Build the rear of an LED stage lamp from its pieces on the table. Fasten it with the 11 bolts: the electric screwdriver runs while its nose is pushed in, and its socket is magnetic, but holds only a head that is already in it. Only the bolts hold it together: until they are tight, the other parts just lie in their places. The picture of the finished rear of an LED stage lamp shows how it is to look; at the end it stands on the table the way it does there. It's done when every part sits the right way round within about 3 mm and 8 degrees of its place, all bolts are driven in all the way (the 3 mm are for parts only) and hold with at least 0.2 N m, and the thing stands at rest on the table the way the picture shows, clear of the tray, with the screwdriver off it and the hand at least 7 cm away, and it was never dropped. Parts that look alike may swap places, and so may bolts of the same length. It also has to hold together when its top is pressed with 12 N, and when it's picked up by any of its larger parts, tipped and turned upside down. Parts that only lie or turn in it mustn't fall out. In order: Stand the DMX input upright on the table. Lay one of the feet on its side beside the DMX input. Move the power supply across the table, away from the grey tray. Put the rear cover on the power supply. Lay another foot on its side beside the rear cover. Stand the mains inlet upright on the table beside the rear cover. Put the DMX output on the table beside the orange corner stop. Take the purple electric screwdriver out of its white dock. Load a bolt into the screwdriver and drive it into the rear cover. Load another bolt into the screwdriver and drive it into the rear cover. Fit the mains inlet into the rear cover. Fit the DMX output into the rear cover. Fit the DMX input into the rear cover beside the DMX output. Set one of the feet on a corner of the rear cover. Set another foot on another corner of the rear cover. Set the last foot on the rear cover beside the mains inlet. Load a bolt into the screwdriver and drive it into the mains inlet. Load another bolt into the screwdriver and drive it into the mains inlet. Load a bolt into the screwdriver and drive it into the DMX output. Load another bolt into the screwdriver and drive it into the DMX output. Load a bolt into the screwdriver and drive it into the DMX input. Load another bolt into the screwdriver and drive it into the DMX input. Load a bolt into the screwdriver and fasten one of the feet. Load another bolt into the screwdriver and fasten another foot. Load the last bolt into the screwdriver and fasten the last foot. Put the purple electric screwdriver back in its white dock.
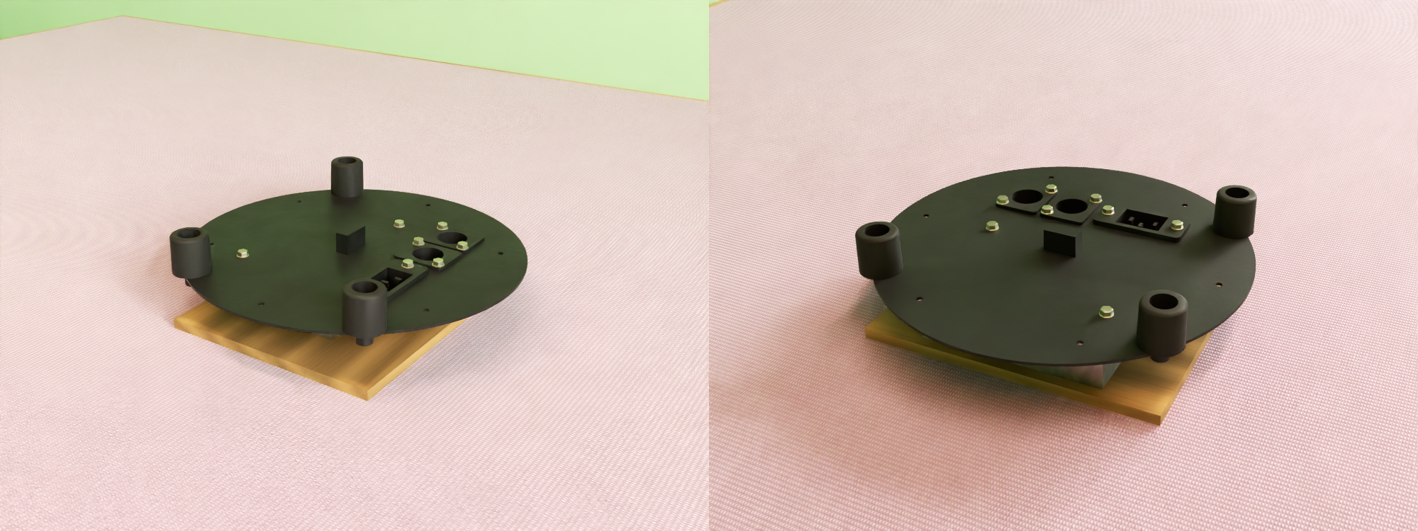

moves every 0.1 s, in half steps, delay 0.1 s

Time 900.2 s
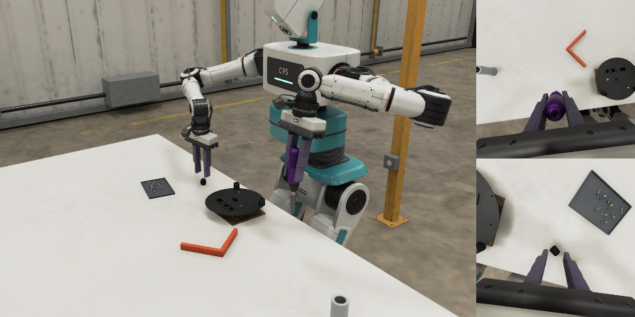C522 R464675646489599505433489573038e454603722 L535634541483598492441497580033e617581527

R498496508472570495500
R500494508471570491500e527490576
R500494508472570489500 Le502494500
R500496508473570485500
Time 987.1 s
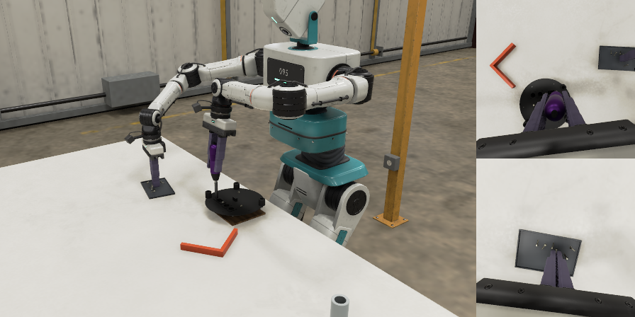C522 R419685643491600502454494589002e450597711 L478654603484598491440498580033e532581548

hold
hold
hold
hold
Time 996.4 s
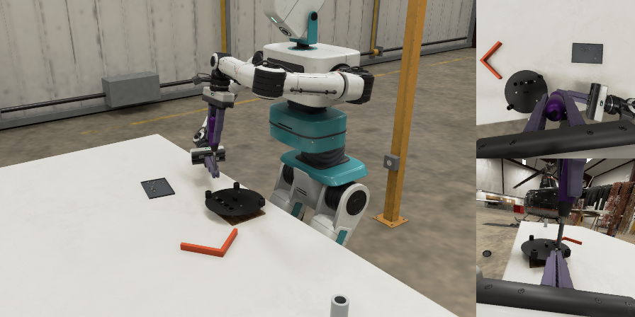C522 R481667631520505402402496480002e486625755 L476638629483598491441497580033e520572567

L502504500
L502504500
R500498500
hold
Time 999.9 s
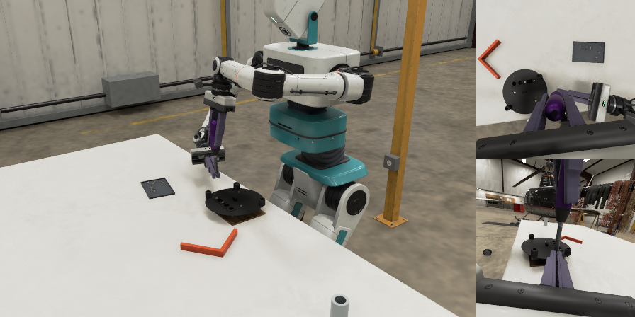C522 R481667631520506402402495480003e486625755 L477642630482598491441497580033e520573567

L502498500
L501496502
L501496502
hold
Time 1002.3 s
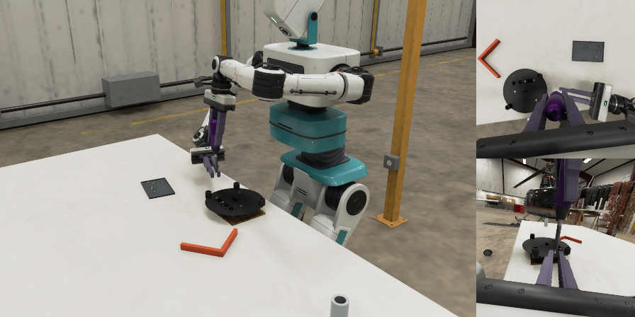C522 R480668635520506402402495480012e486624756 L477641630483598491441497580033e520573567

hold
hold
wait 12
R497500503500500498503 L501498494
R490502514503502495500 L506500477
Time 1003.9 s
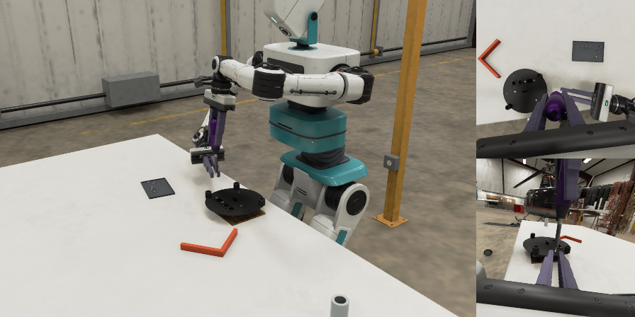C522 R479668636520506402402497480012e486623756 L477641629483598491441497580033e520573567

R481502520512504484500 L511502455
R472504516530508462495 L516504434
R463506510542514446500 L517504418
R459508509545520441500 L519502412
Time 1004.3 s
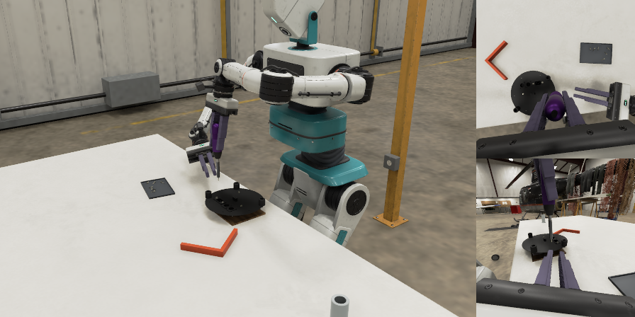C522 R472668638516524404405531491015e481615758 L481642613483598492441497580033e527574555

R457508508547524441505 L518500414
R459508509544528443500 L517502420
R459508509544530445500 L516504422
R461508509543534447500 L516504424
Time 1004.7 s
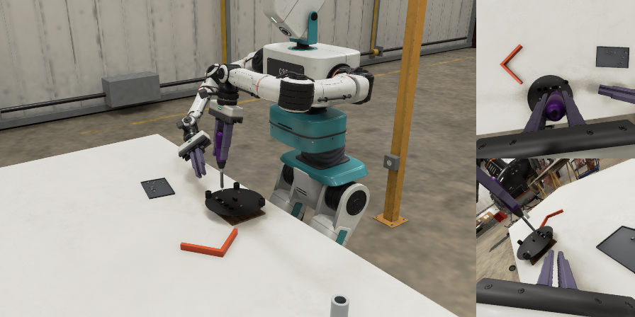C522 R462669638513546412425562521010e473605755 L484643597483598492441497581033e539576542

R458506511543538450500 L515506429
R461506509542540452500 L512512449
R461506509542544452500 L507518469
R456506510542548454500 L504520484
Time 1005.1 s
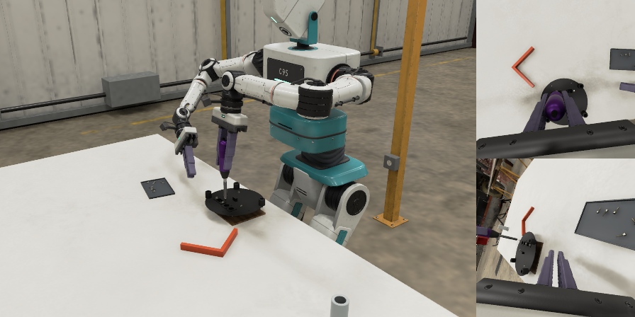C522 R451670639510568427463570561010e468599752 L487646585483598491441497580033e548578535

R456506510543552457500 L501518496
R454506512542556461500e471476466 L500510502
R454506512542558463500
R456504512539560466500 L502498500
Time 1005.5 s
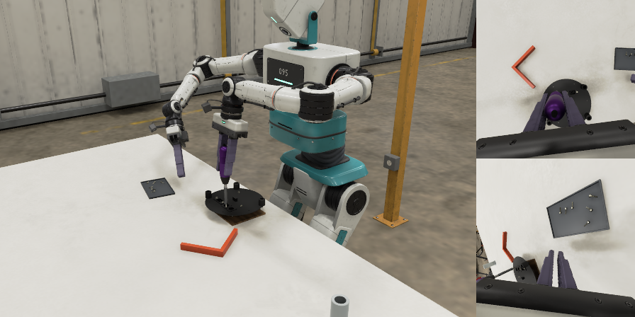C522 R438673641508587452520546586010e461595744 L487648585483598491441497580033e548579535

R458504513538562470500
R456504512539566474500
R456506512538568478500
R454506512535568482500
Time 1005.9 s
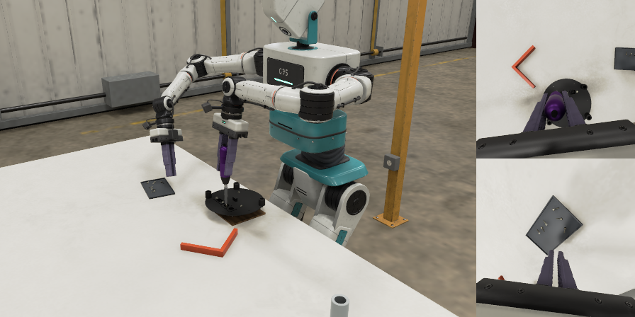C522 R428675645507596472563518576010e456592735 L487648585483598491441497580033e548579535

R454504512534570486500
R456502512533572489500e477480441
R458502513532572493500 Le500494500
R462502514531572497500
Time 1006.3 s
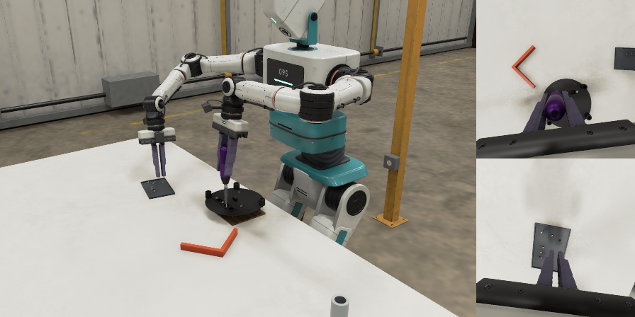C522 R417676650507600496596494527010e451588722 L487648585483598491441497580033e548579535

R468504513531570501500
R475514511522548503500
R481522504510522502500
R491526504
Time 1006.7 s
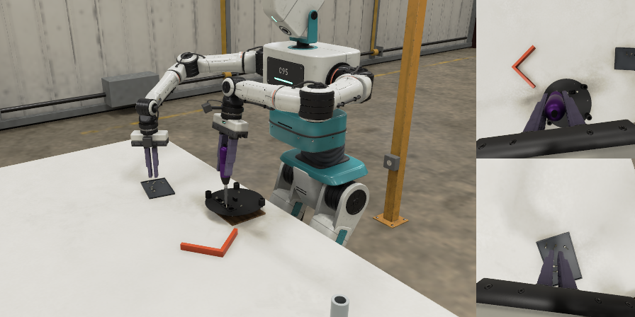C522 R413679652507599508600494496010e449588712 L487648585483598491441497580033e548579535

R498522501500502500500
R502514500
hold
R500500500
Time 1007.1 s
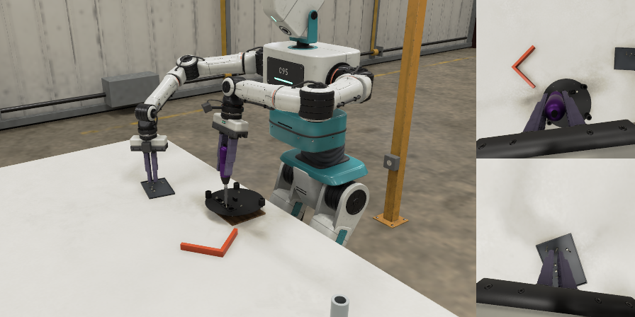C522 R413682653507599508600494496010e449589711 L487648585483598491441497580033e548579535

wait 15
L500502500
L500506500
L500508500
L500506500
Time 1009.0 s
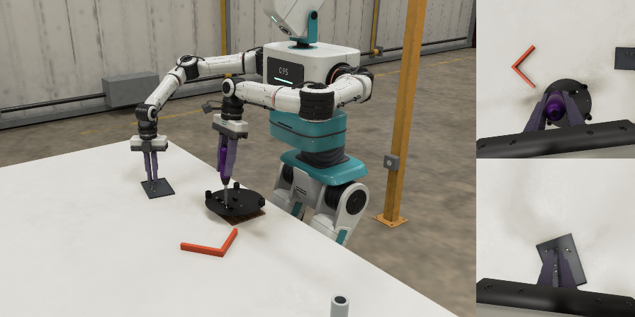C522 R413682653507599508600494496010e449589711 L487650585483598491441497580033e548579535

L500502500
hold
L500498500
hold
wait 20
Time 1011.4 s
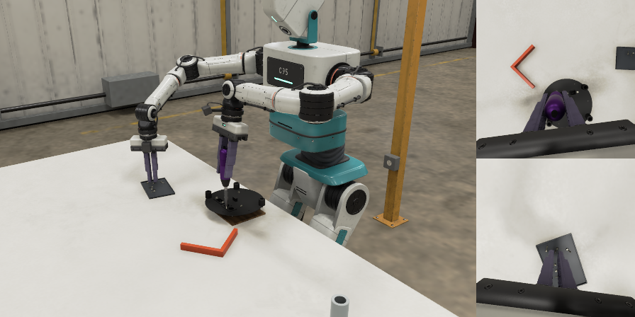C522 R413682653507599508600494496010e449589711 L487650585483598491441497580033e548580535

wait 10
L500500500
L500504500
L502504500
L502504500
hold
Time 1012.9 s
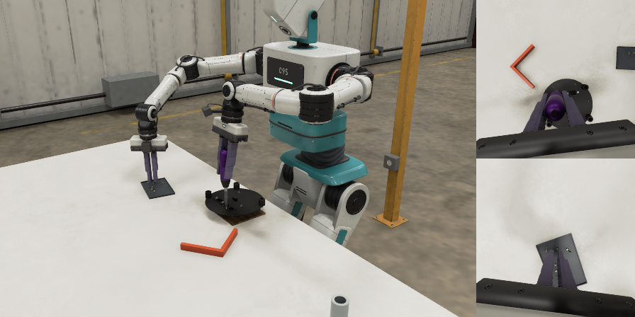C522 R413682653507599508600494496010e449589711 L487652584483598491441497580033e548580535

L501502502
hold
hold
hold
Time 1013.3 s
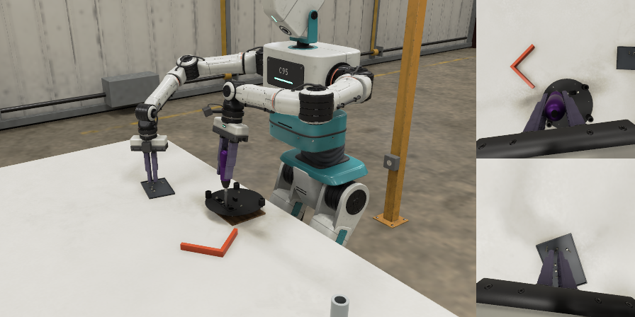C522 R413682653507599508600494496010e449589711 L487652585483598491441497580033e548580535

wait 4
L502506500
L502510500
L502512500
L502514500
hold
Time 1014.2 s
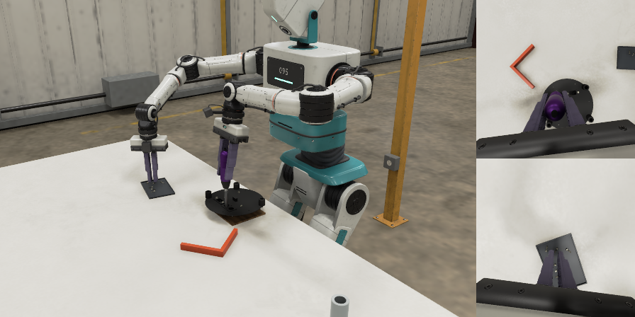C522 R413682653507599508600494496010e449589711 L487653585483598491441497581033e548581535

L502512500
hold
hold
L504510501
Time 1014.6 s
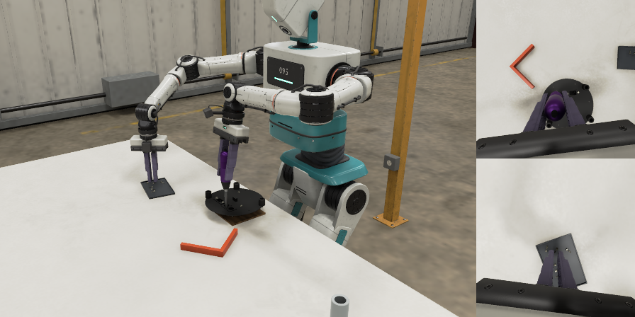C522 R413682653506599508600494496010e449589711 L487653585482598491441497580033e548581535

hold
L502510500
hold
hold
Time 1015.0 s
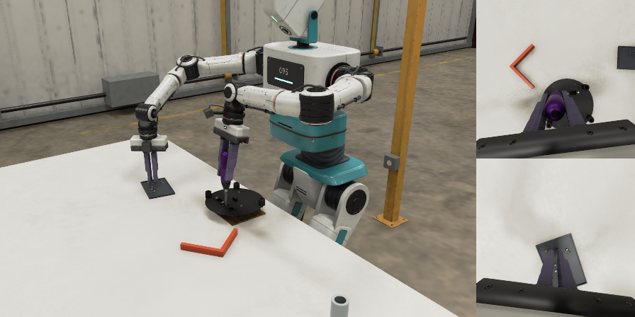C522 R413682653507599508600494496010e449589711 L487653585482598491441497580033e548581535

hold
hold
hold
hold
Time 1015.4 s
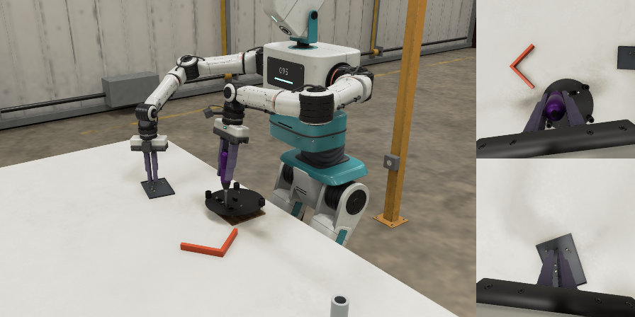C522 R413682653507599508600494496010e449589711 L487653585482598491441497580033e548581535

hold
hold
hold
hold
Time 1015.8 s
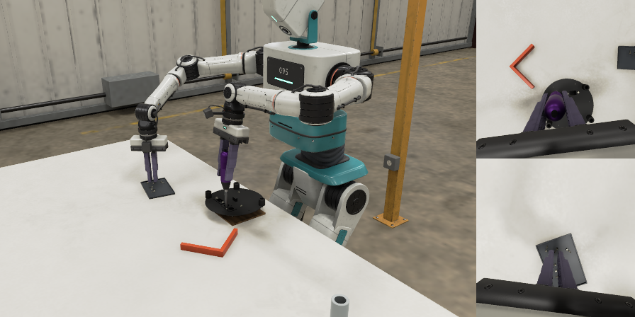C522 R413682653507599508600494496010e449589711 L487653585482598491441497580033e548581535

hold
hold
R498504500500508500500
R498510500500520502500 L502510499
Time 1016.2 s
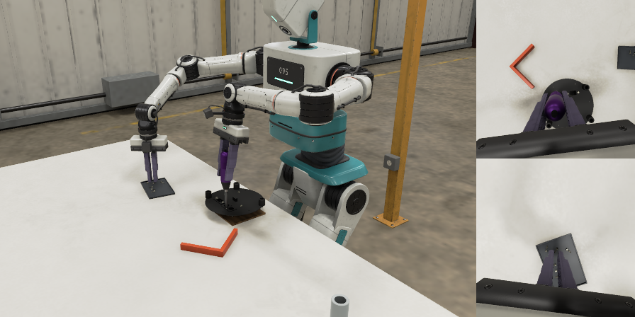C522 R413682653507599507600494493010e449589711 L487653585482598491441497580033e548581535

R499512498500522502500
R498512500500512500500 L502510500
R498512500 L502510500
R498510500
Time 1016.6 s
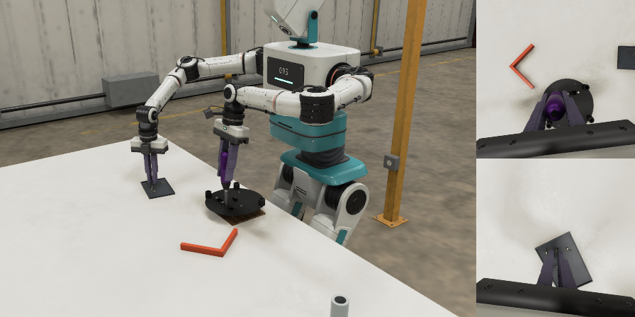C522 R413685653507600507598494483010e449591711 L487653585482598491441497580033e548581535

R500508498
hold
R500502500 L502510500
R500502500500500500490
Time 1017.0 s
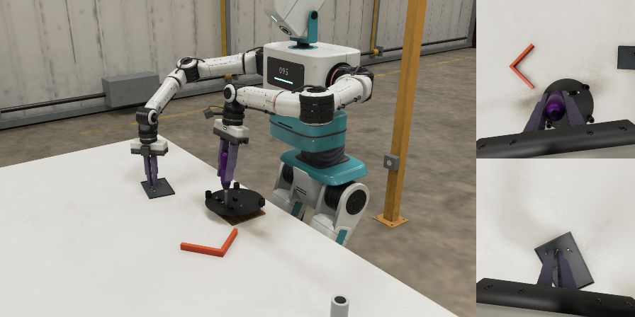C522 R413685653507600507598495483010e449591710 L487653585482598491441497580033e548581535

L502510500
hold
L502510500
hold
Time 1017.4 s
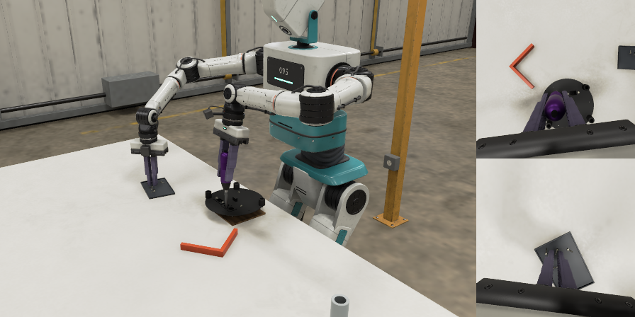C522 R413685653507600507598494483002e449591710 L487653585482598491441497580033e548581535

L502510500
hold
hold
L502510500
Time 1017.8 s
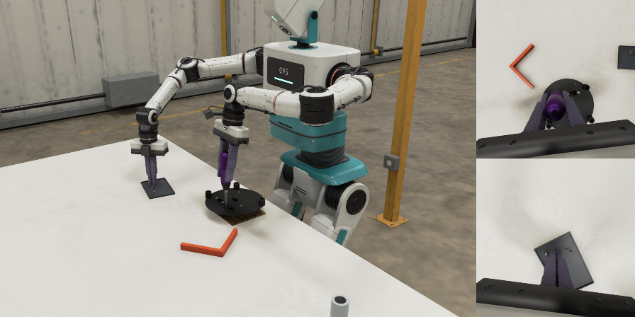C522 R413685653507600507598494483002e449591711 L487654585482598491441497580033e548581535

hold
hold
hold
hold
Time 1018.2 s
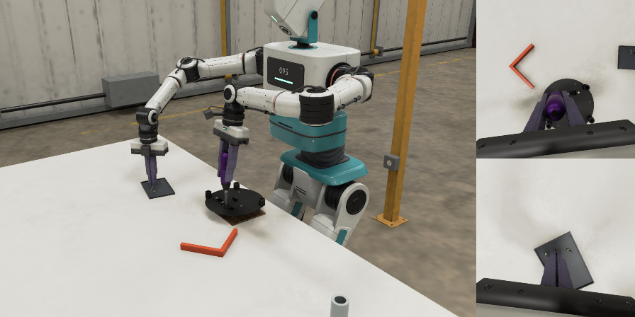C522 R413685653507600507598494483002e449591711 L487654585482598491441497580033e548581535

hold
hold
hold
hold
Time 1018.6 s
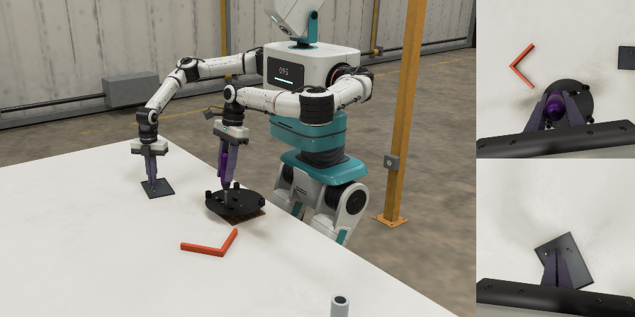C522 R413685653507600507598494483002e449591711 L487654585482598491440497580033e548581535

hold
hold
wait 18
R498500500
R500486500
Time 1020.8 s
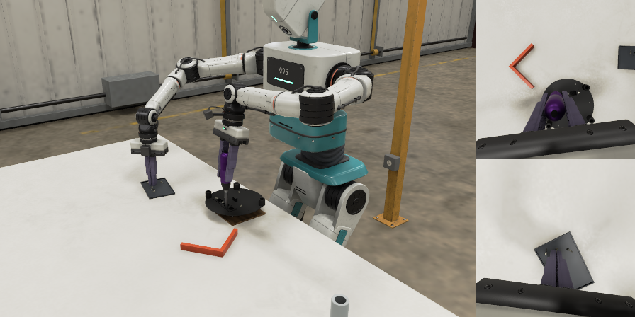C522 R413685653507600507598495483002e449591711 L487654585482598491441497580033e548581535

R505472497498498500500
R516472492490474498500
R530482487480446497500
R539488484471432499500
